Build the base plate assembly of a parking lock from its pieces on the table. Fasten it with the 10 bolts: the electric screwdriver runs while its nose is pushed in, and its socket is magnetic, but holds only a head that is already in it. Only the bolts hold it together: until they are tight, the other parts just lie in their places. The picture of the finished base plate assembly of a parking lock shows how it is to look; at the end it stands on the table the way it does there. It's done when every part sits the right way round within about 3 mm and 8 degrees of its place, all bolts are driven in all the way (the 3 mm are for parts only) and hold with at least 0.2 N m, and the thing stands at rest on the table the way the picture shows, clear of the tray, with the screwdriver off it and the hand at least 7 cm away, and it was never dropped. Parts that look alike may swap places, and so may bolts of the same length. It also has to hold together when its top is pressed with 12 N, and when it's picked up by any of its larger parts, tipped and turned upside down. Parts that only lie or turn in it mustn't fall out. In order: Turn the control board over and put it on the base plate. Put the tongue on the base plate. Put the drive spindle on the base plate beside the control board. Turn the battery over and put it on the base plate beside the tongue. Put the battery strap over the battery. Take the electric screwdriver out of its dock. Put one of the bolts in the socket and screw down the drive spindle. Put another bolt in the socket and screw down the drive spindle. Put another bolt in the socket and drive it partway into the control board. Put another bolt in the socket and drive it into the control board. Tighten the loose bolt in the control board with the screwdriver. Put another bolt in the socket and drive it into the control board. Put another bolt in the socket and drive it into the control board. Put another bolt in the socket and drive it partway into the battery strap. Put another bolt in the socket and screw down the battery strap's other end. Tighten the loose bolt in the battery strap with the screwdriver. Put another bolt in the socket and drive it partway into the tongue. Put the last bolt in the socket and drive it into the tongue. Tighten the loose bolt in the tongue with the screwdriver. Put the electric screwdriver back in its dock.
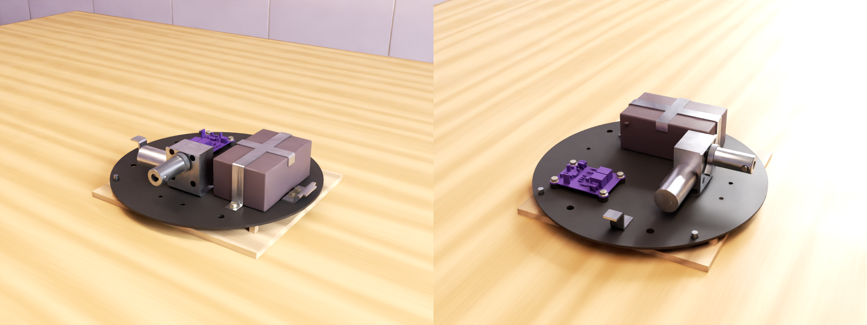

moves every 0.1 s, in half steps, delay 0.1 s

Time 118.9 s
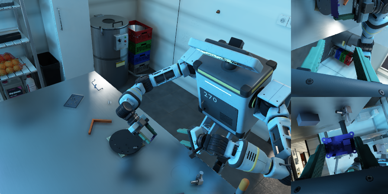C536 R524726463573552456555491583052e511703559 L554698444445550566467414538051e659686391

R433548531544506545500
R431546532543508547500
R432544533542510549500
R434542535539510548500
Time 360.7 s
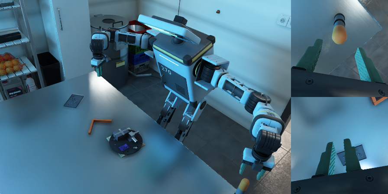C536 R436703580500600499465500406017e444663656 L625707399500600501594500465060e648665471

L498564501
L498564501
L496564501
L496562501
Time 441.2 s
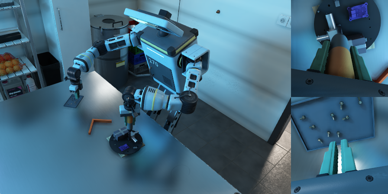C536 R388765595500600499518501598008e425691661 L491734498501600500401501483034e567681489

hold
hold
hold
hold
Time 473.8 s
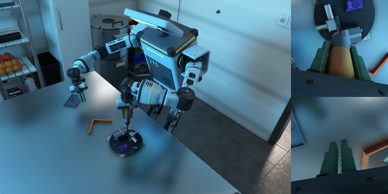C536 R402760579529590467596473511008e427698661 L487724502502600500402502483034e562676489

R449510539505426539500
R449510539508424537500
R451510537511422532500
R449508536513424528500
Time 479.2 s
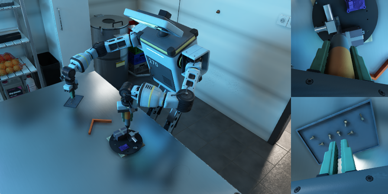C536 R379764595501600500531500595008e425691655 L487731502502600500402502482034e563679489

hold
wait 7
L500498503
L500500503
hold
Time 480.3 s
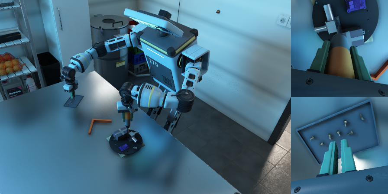C536 R379764595501600500531500595008e425691655 L488731502502600500402502482034e563679489

L500502500
L500502500
hold
hold
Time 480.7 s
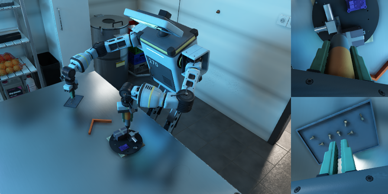C536 R379764595501600500531500595008e425691655 L488732502502600500402502482034e563680489

hold
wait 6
L498502501
L500508500
L500514500
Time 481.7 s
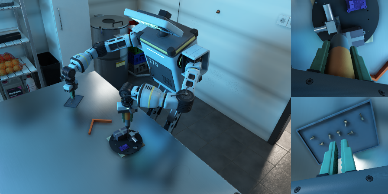C536 R379764595501600500531500595008e425691655 L487732503502600500402502482034e563680489

L500516500
R500502500 L501516502
hold
L500512500
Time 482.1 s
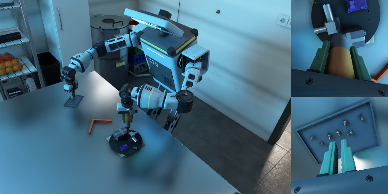C536 R379764596501600500531500595008e425691655 L488734503502600500402502482034e563681490

hold
hold
hold
hold
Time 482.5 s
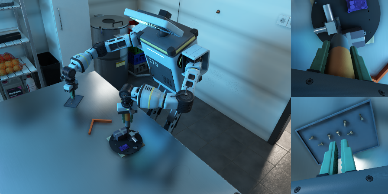C536 R379764596501600500531500595008e425691655 L488734503502600500402502482034e562681490

hold
L500512500
hold
hold
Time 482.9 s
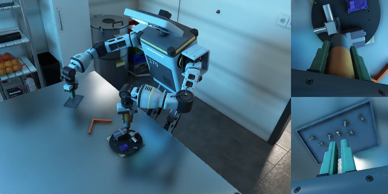C536 R379764596501600500531500595008e425691655 L487734502502600500402502482034e562681490

hold
hold
hold
hold
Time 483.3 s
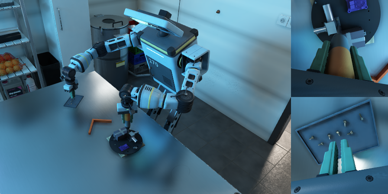C536 R379764596501600500531500595008e425691655 L488734502502600500402502482034e562681490

hold
hold
hold
L501512502
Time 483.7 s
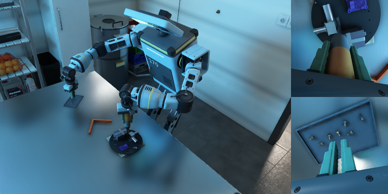C536 R379764596501600500531500595008e425691655 L488734502502600500402502482034e562681490

hold
hold
L500512500
hold
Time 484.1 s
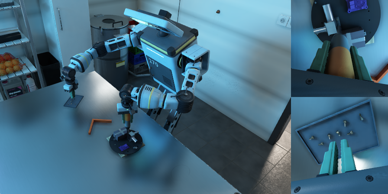C536 R379764596501600500531500595008e425691655 L488734503502600500402502482034e563681490

hold
hold
hold
hold
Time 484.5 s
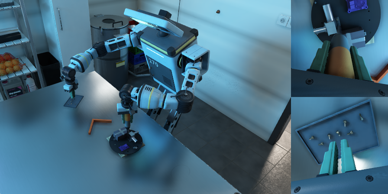C536 R379764596501600500531500595008e425691655 L488734502502600500402502482034e562681490

L500512500
hold
hold
hold
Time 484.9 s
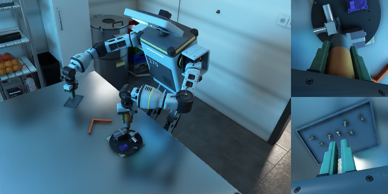C536 R379764596501600500531500595008e425691655 L488735502502600500402502482034e562681490

hold
L501512502
hold
hold
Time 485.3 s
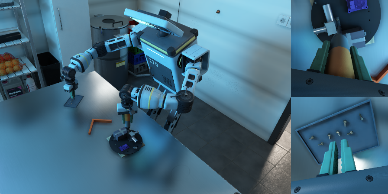C536 R379764595501600500531500595008e425691655 L488735503502600500402502482034e562681490

L500512500
hold
hold
hold
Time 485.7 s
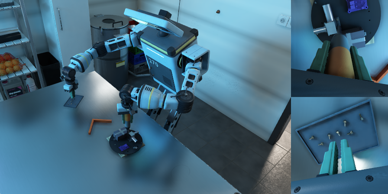C536 R379764596501600500531500595008e425691655 L488735503502600500402502482034e563681490

hold
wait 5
Le493630540
hold
hold
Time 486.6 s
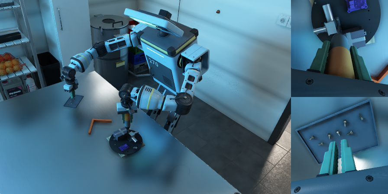C536 R379764595500600500531500595008e425691655 L487734503503600499401503484034e562686491

hold
hold
hold
hold
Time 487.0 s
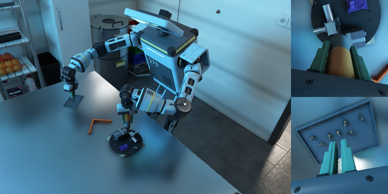C536 R379764595501600500531500595008e425691655 L488735502502600500402502482034e561697495

hold
hold
hold
hold
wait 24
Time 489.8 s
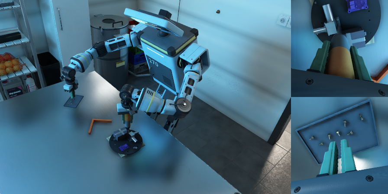C536 R379764596501600500531500595008e425691655 L488735502502600500402502482034e561697495

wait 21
R499504498
R499512498
R497522500501500502500
R497530500501498502500
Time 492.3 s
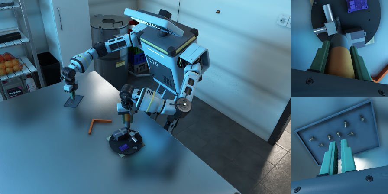C536 R379766595500600500531500595008e425692654 L488735502502600500402502482034e561697495

R498532501
R498528501
R498520501
R499512498
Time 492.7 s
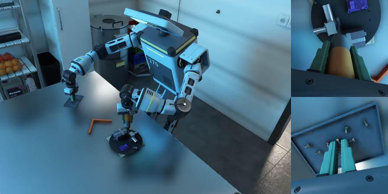C536 R379771596500600500531500595008e427695652 L488735502502600500402502482034e561697495

R499506498
hold
R500504500500500500497
hold
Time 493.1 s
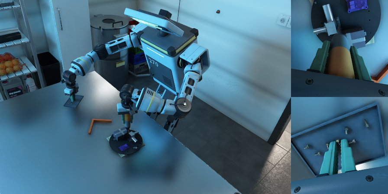C536 R379773596500600500531500595008e427695651 L488735503502600500402502482034e561697495

hold
R499504498500500500497
hold
hold
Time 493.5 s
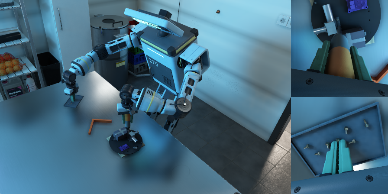C536 R379773596500600500531500595002e427695651 L488735503502600500402502482034e561697495

R500504500500500500504
hold
hold
hold
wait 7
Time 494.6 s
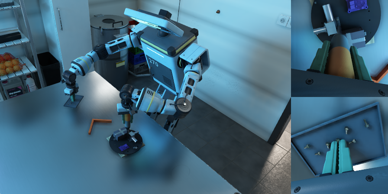C536 R379773596500600500531500595002e427695652 L488735502502600500402502482034e561697495

hold
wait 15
R500500500 L500510500
R500496500 L500506500e504494495
R500478497500502500500 L500500500
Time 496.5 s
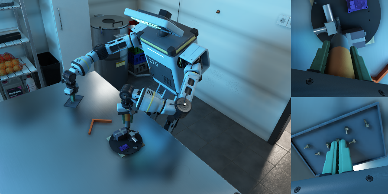C536 R379773596500600500531500595002e427695652 L488735502502600500402502482034e561697495

R502454496499506498500 L500492500e502482493
R514446489495520494500 L501478502e503470490
R528456481490540487500 L501464502e502460489
R543472470488558481500 L501446502e498448487
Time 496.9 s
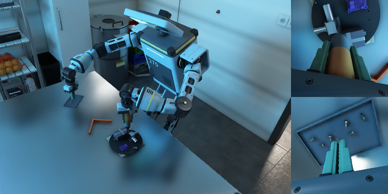C536 R379766595500600499534501594002e425692655 L488733502502600500402502483034e562693493

R552484463486572475500 L498432501e495434486
R559494458487578470500 L497424502502498499500e493426488
R557496457489578466500 L497418502502494499500e493424490
R560498457492578463500 L490430513500480500500e485434496
